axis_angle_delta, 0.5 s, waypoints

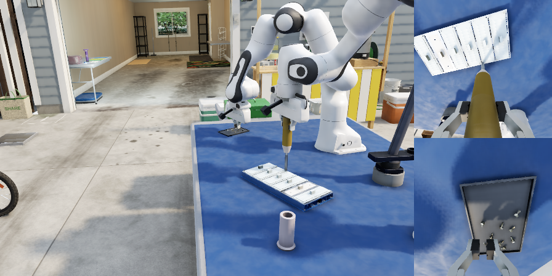R 460 -643 803, 0 -1 -100, 41 -91 1, 9. L 356 -81 967, 0 0 -100, 27 -96 0, 35. Camera 710 1047 1322, -5 -94 -33, -100 6 -3

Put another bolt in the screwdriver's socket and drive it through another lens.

right position: 0.0 0.0 0.0; rotation: 0.04 -0.02 1.00 0.1; gripper: 1.0
left position: 0.0 0.0 -0.6; rotation: -0.37 -0.92 -0.11 0.4; gripper: 2.5
